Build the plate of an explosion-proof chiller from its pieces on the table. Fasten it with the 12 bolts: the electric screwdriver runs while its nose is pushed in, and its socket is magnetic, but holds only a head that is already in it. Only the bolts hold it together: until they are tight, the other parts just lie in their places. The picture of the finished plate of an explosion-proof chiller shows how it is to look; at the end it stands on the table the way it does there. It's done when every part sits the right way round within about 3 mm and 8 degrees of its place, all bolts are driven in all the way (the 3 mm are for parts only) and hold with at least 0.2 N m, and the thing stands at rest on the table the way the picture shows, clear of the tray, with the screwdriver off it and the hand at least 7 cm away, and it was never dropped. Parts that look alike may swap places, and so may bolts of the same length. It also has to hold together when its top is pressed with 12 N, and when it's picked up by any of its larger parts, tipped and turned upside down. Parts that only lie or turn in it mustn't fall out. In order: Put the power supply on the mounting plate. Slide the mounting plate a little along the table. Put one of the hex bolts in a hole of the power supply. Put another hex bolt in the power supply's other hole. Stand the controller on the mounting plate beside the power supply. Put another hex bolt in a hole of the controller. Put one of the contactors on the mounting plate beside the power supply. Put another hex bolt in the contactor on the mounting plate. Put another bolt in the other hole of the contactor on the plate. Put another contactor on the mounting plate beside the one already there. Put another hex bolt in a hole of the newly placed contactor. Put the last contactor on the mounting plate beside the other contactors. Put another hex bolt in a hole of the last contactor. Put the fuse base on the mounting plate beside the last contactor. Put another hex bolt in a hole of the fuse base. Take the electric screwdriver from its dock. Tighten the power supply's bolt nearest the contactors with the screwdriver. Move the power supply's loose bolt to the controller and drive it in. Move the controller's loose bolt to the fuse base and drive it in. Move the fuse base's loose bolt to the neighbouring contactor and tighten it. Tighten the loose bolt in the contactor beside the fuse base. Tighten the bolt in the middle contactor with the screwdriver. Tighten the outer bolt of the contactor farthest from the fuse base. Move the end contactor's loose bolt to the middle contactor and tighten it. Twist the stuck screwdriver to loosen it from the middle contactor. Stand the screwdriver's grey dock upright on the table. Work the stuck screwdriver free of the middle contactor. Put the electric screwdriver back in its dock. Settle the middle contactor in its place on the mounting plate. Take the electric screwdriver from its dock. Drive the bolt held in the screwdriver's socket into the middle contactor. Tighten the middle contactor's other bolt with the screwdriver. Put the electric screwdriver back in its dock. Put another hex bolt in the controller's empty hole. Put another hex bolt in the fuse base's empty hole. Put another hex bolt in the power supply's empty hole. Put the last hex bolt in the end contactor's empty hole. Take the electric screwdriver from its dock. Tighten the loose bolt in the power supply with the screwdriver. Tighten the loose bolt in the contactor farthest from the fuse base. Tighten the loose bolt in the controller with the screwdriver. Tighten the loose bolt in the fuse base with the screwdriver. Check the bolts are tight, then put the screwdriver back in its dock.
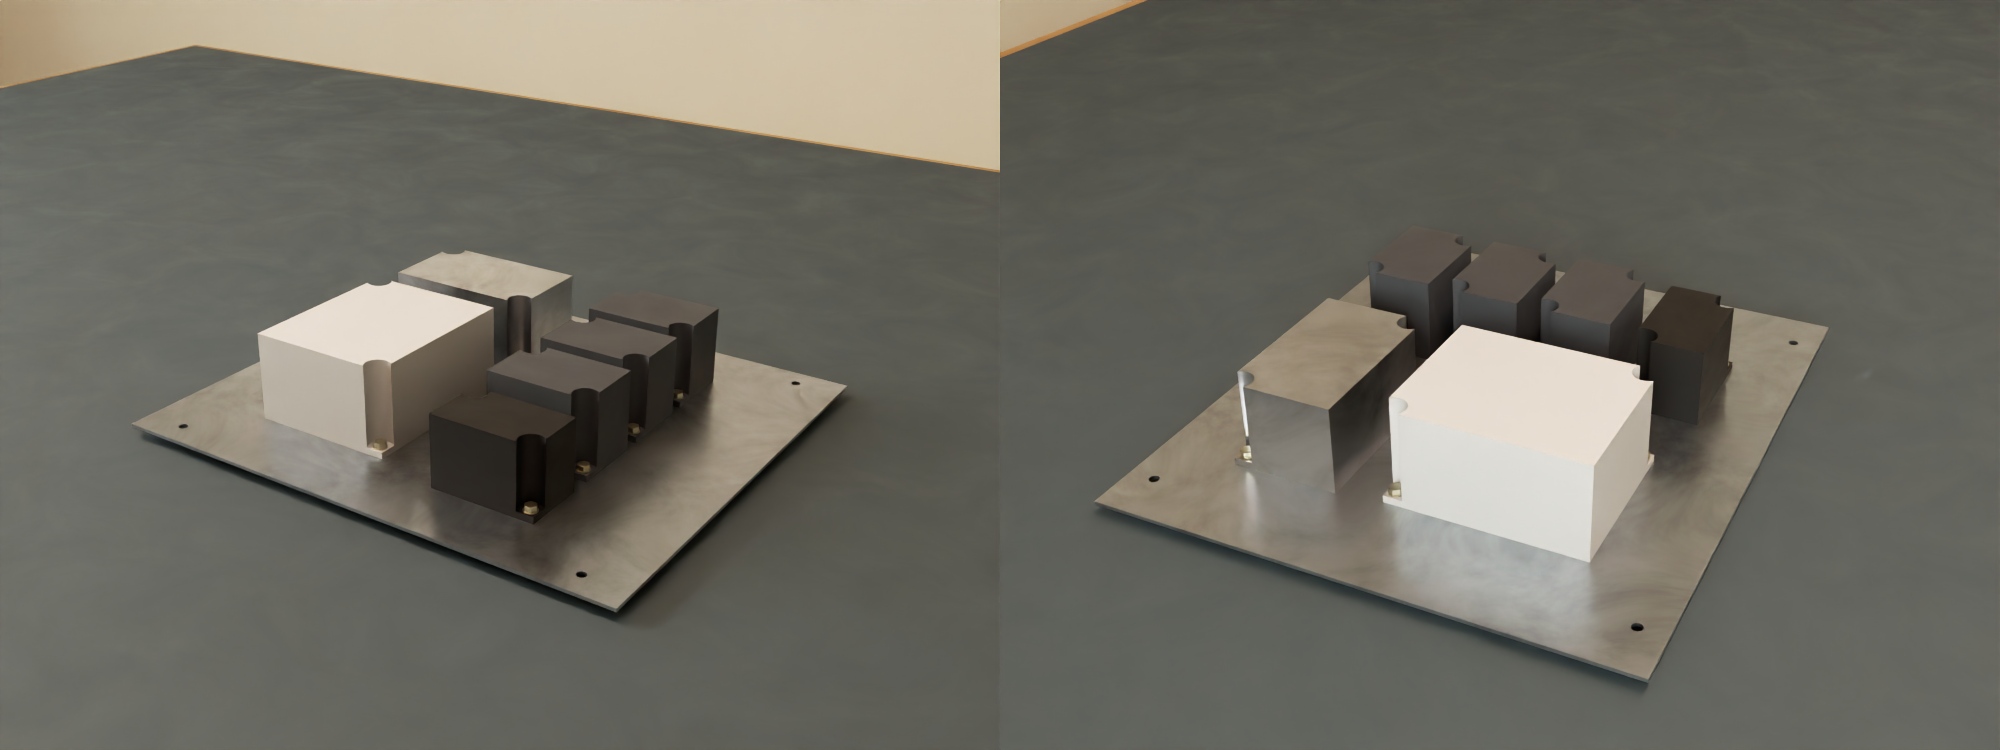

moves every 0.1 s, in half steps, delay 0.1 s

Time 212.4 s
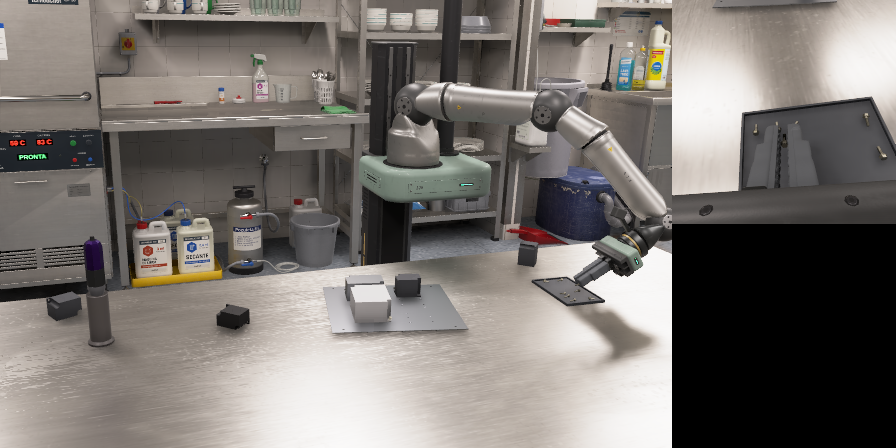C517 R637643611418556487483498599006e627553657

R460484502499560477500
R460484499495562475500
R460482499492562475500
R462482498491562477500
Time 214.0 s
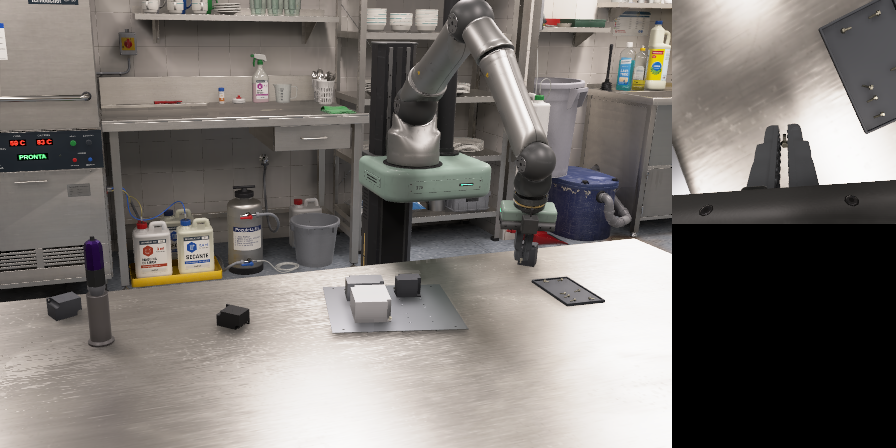C517 R604628603504598520599499486006e574503645

R453504485477560509500
R452506483478560514500
R453506485480562517500
R450506487483562517500
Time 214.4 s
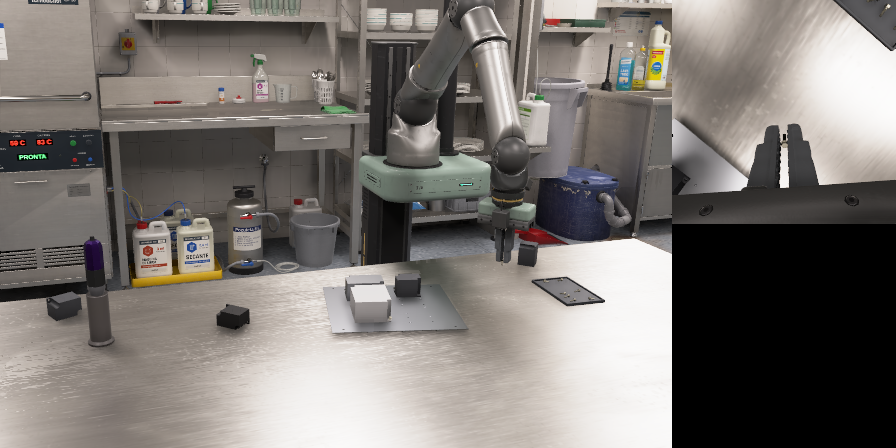C517 R591629598500600499578499437006e579497652

R447506487484560519500
R448506489487560522500
R450506490489560525500
R448506494492560525500
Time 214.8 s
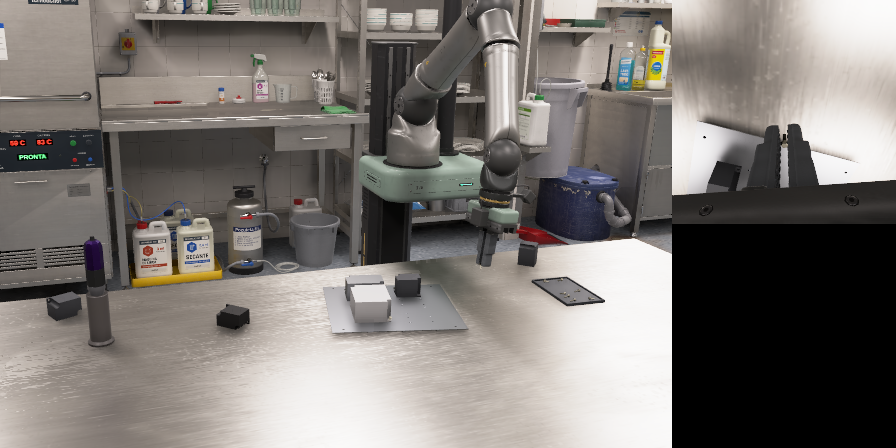C517 R580630596485599492545500411006e589498654

R448506497496560527500
R448504497499560527500
R451504497501560526500
R452508499503562526500
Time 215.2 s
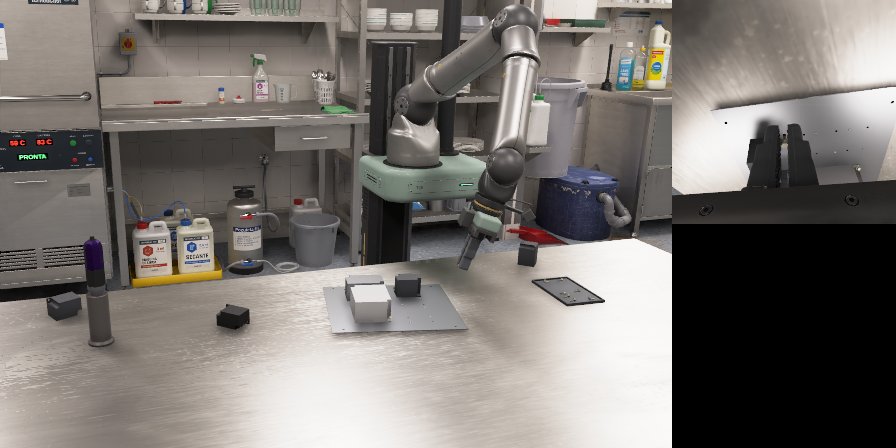C517 R567630595464593501500501400006e603509655

R452510499508560525500
R453512500510556521500
R456516503509548516500
R464520507509536514500
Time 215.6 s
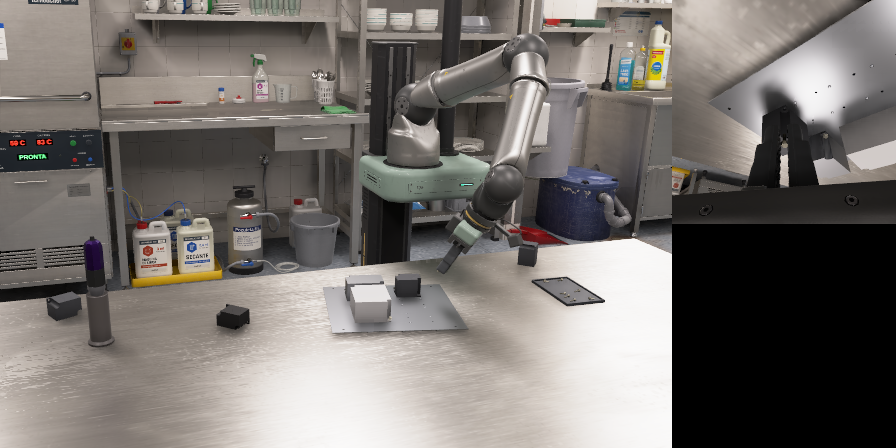C517 R556632596453585525455501411006e607524648

R474522509505524509500
R484520509503512503500
R492512506
hold
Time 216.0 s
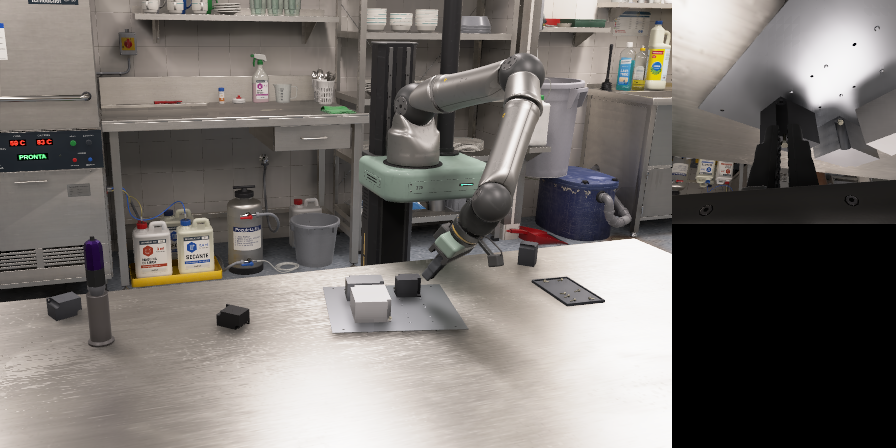C517 R549637598454580538438501422006e605533642

hold
R500500500
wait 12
R500502500
R500508500
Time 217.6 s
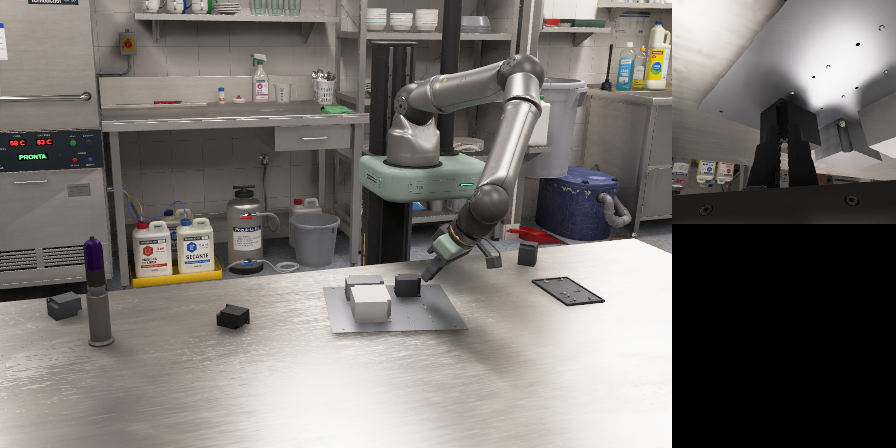C517 R549637598454580538438501421006e604533642

R498516501
R497526503
R495532504
R494532505
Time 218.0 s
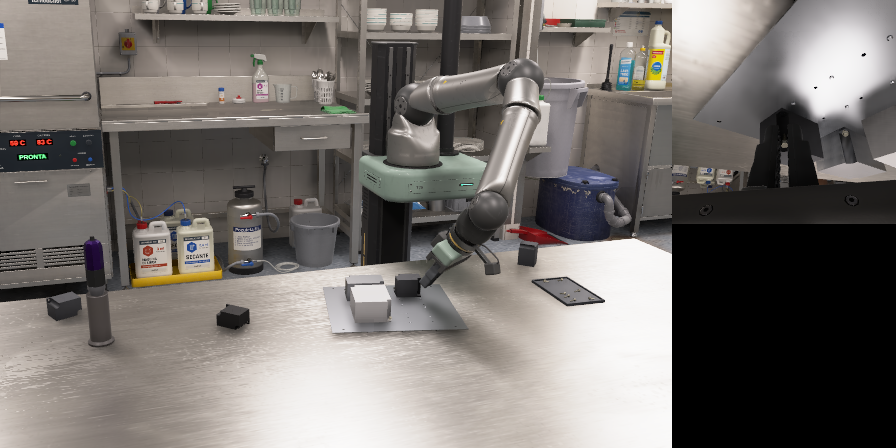C517 R549642598454580538438501421006e604536641

R497526505
R498518504
R497512503
R498508501496500498500
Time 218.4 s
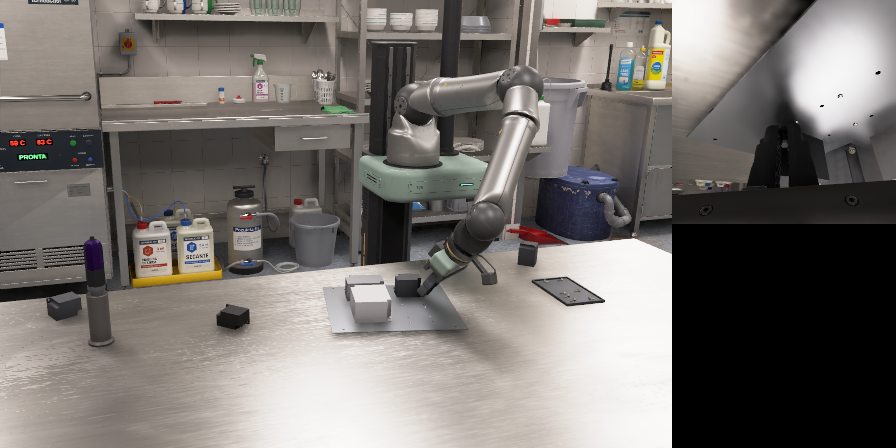C517 R548647599454580538438501421006e604539640

R500506500495500497500
R500502500496500495500
R498502501498500494500
hold
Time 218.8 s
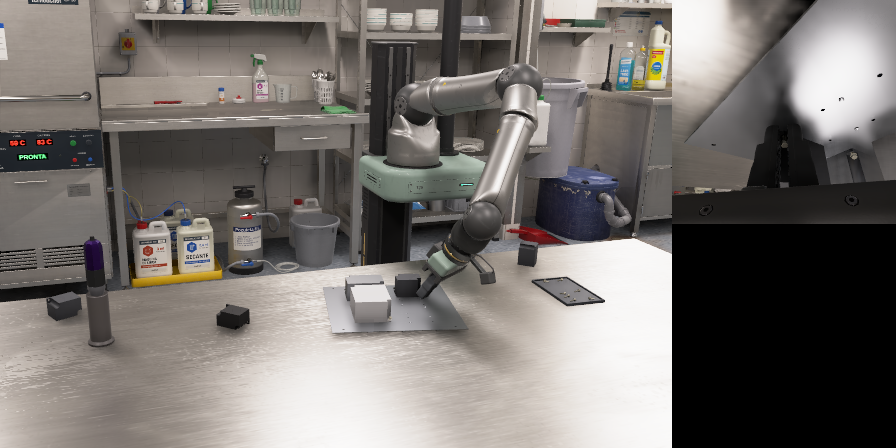C517 R548648600457583535438501421006e603538640

hold
hold
hold
hold
